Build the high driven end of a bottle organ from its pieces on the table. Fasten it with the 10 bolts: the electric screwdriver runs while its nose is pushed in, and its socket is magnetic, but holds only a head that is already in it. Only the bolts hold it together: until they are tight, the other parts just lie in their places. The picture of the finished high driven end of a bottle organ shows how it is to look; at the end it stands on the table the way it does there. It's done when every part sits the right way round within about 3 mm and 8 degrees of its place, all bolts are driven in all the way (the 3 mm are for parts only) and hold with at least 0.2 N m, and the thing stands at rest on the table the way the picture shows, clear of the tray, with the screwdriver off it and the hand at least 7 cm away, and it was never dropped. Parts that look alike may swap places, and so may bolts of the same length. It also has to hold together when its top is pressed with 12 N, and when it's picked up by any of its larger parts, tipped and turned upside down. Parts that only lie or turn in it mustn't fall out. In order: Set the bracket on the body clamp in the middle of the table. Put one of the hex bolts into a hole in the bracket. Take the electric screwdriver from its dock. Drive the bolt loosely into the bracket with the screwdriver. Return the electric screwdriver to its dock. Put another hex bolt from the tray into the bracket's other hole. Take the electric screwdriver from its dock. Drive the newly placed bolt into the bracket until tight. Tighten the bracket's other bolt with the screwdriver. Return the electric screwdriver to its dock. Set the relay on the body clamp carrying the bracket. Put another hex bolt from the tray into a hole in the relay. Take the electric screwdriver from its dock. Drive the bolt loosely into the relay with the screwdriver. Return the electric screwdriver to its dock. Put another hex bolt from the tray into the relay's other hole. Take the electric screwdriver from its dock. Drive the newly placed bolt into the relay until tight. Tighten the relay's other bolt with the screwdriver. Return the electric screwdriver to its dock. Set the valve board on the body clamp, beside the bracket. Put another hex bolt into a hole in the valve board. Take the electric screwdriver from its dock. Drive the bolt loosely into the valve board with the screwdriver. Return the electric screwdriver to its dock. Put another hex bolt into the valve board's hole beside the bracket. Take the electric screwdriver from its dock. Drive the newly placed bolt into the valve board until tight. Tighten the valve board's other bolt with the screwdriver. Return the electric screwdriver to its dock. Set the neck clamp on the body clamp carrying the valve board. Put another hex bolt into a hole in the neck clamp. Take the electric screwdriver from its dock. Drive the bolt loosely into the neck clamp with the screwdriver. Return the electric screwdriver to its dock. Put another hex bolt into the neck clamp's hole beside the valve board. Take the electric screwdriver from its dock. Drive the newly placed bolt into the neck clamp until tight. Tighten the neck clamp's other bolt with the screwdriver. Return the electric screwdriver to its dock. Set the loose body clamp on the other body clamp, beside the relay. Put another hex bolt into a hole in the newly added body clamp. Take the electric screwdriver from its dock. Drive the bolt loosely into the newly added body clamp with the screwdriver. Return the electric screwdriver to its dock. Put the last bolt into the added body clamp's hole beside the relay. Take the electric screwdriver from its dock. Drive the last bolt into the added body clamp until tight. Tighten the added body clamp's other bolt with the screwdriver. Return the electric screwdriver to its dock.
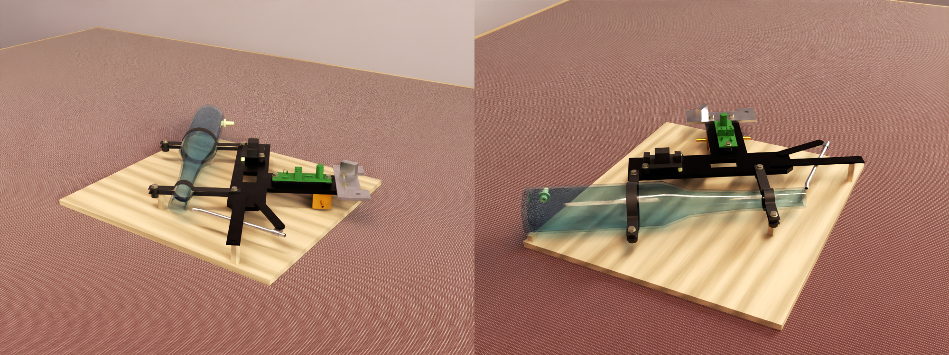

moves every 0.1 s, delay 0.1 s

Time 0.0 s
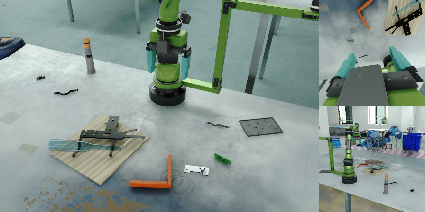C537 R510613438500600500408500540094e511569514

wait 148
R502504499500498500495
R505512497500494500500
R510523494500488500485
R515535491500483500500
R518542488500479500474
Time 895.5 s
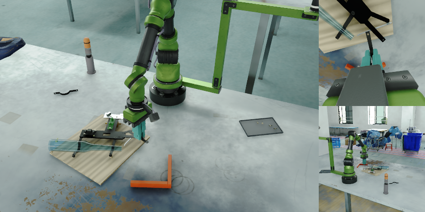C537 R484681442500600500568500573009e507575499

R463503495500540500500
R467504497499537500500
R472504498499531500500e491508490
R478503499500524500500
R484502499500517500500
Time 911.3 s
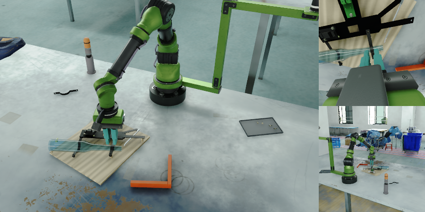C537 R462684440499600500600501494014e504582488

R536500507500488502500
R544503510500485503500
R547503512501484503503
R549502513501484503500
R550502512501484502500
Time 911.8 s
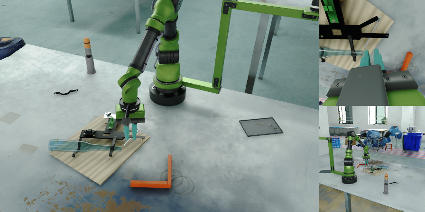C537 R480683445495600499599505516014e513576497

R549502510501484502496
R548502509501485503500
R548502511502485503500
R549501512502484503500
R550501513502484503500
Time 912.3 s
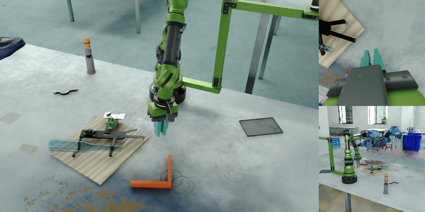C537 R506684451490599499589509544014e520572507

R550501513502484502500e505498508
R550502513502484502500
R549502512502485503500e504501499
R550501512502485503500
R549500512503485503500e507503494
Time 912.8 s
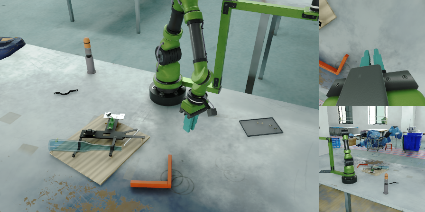C537 R533684458485599498571512569014e525571510

R550500514503484503500
R549500513503484502503e511506490
R549502512503484502500e512509485
R547503510503485503500e513511481
R547503510503485503500
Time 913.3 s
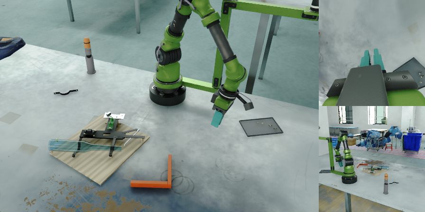C537 R559685466479598498548512587014e530574506

R548503510504485503496e518517478
R550503510504484503500e518521474
R550503509504485502500e520524475
R550503510504484502506e524527477
R549502511504484503514e525531478
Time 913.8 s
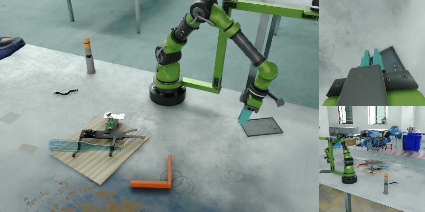C537 R585686471474597498520508598013e541584494

R548502510504485503500e527534480
R546502509504486502500e528536485
R536504507503489502500e524532490
R525507506502492501503e519525494
R514510503501496500488
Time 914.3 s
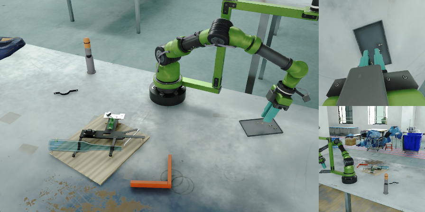C537 R609687477469595497494501600024e556602485

R506511501500498500500e505513495
R502507500
hold
R500500500
hold
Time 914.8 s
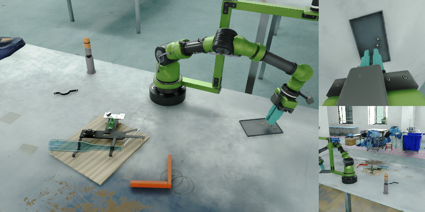C537 R613691478469595497490500599012e559608483

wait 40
R500501500501498499500
R500504499501492497500
R500506498501487496500
R500507498502485495500
R500506499502485495500
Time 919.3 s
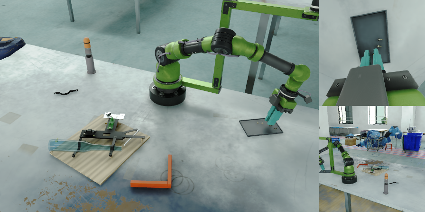C537 R613693478473596495479499598012e557607482

R500506499501486495500
R500505499501488496500
R500505500501490497500
R500503500501492497500
hold
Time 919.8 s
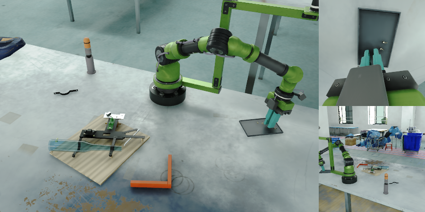C537 R613696477482598492456499590012e553606480

hold
R500501501
R500501500
Re507486516
hold
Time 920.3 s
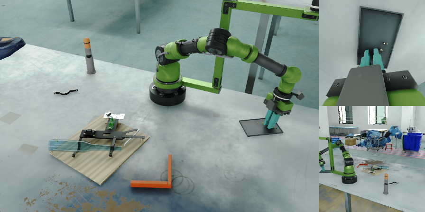C537 R613696477484598492453499588012e552606479

hold
hold
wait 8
R500502501500501500500
R499504501
hold
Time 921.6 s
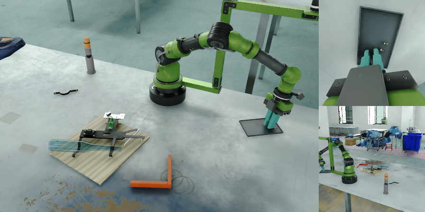C537 R613697477484598492454499589012e554603483

hold
hold
R500501500500500500488
hold
hold
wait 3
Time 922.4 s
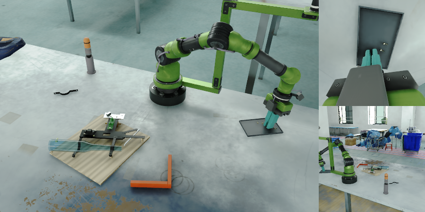C537 R613697477484598492454500589006e554603483

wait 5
Re509489518
hold
hold
hold
hold
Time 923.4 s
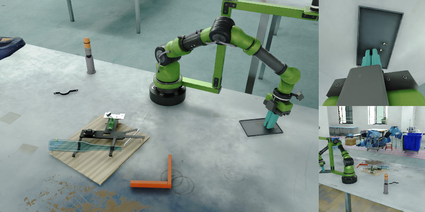C537 R613697477484598492454499589006e556600488

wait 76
R499498500
R498490500500499500500e493497497
R494484495502493500500
R484485487504482500500
R475488481506471500500
R469490477507464500500
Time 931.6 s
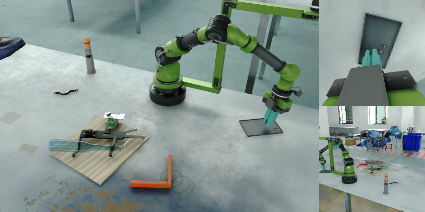C537 R609692475485599493443497582006e551597486

R467491477507461500500
R466493478507460499500
R465495479507460499500
R465495479506459499500e464496491
R464495481506459499500
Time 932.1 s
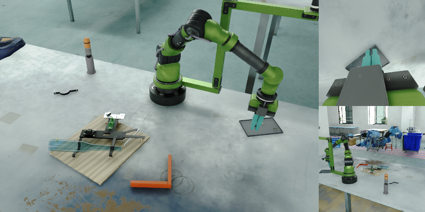C537 R592688463490599497404491525006e533591481

R464495482506459499500
R463495483505459498500
R461497484505459497500e462500498
R461499484504459497500
R461500485504459497500
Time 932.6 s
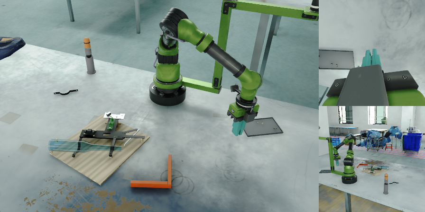C537 R573685453495600502413497451006e513590478

R461500486504459497500
R461499487503459496500e464506502
R461498487502459495500
R461499487502459495500
R462500489502459495500
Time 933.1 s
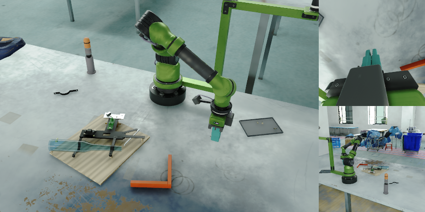C537 R554685446500600505463505407006e493592479

R462501490502459495500e469510506
R461502492501459494500
R460503493501459494500
R461504494500460494500
R464504494500461493500e474513508
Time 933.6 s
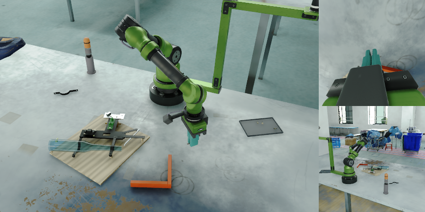C537 R531685439505599511544508411006e477597483

R468505495500465494500
R475507496499473495500
R483509497499482497500
R491511499500490498500
R497510500
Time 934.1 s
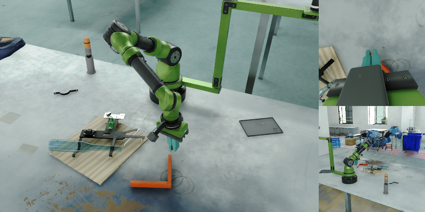C537 R516689437509599514585500447006e467603486

hold
hold
hold
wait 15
R500502499
R500505498500502501500
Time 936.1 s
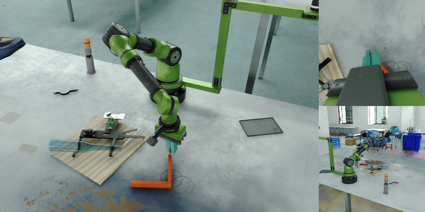C537 R515691437509599515587500450006e466604485

R500504497
R500501498
hold
R500500500
R500501500500500500514
R500501500500500500506
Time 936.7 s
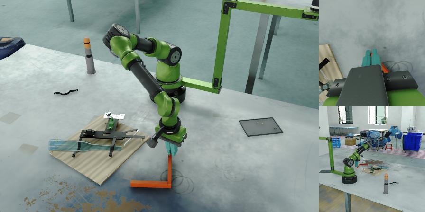C537 R515692436508599515586500448006e467605484

hold
hold
hold
hold
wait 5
Re523476501
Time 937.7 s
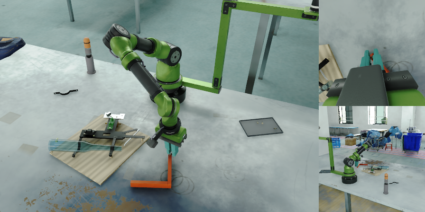C537 R515693436508599515586500448012e467605484

hold
hold
hold
hold
hold
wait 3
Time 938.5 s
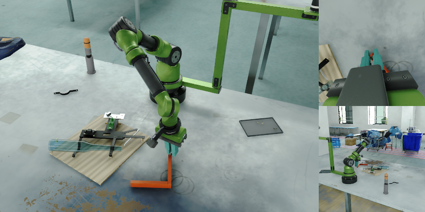C537 R515693436508599515586500448012e473599484

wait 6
R500500500499501501500
R500500500497501503500
R500500500493502506500
R500501500490502508500
R501501500488503510500
R501501500487503511500
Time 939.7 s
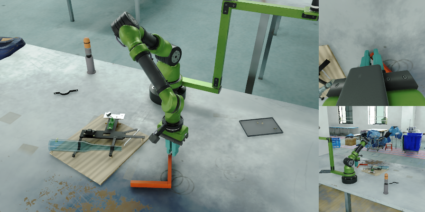C537 R515693436501600505584502446012e475595486

R500501500487503511500
R500501500487503511500
R500501500487504511500
R500501499487504511500
R500501499487504511500
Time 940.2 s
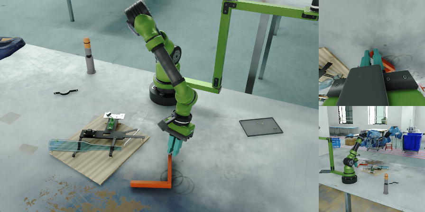C537 R515694436481596481580505440012e488586489

R500501499487503511500
R500501499487503511500
R500502499487504511500
R499502499487504511500
R499501499486503511500
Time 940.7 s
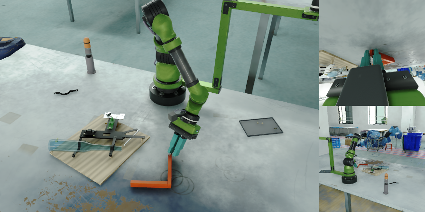C537 R515694435461583461575505434012e501584486

R500501499486503511500
R500501499487503510500
R499501499489503510500
R499501499491503509500
R500501499492502506500
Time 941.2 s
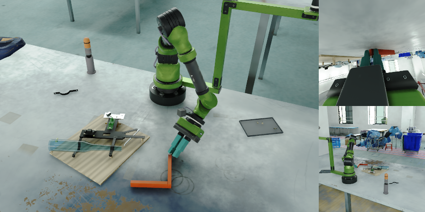C537 R515695434444562446571502429012e514590478

R500501500494501504500
R500500500497501503500
R500500500
hold
hold
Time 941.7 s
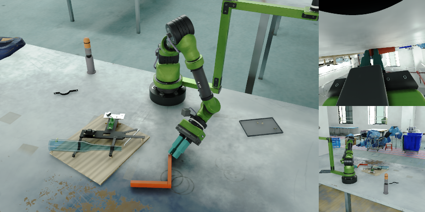C537 R515695434438553442569501428012e520594475

hold
Re529491513
hold
hold
hold
hold
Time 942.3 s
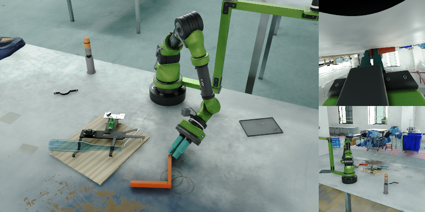C537 R515695434438553442569501427012e527591479

hold
hold
hold
hold
hold
hold
hold
hold
R500500500500500500488
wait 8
Re507499503
hold
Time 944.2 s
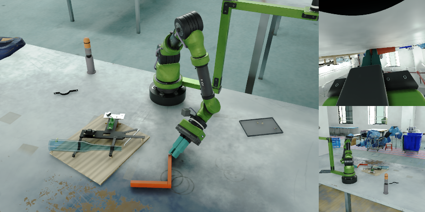C537 R515695434438553442569501427006e527591479

hold
hold
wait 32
R500497500
R500489500
R499482500500501499500
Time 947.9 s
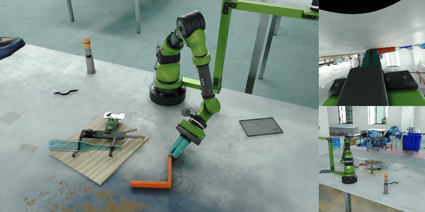C537 R515695434438553442569501427006e528591480

R493480500501502494500
R484482500503503488500
R471486499506506479500
R464490498507508473500
R464492499507508472500
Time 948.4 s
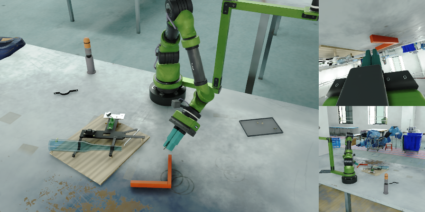C537 R508686434446566448564493424006e516579492

R468493500507508474500
R470494499507508476500e468495520
R470495498508509478500
R469496498509509478500
R467496500511511476500
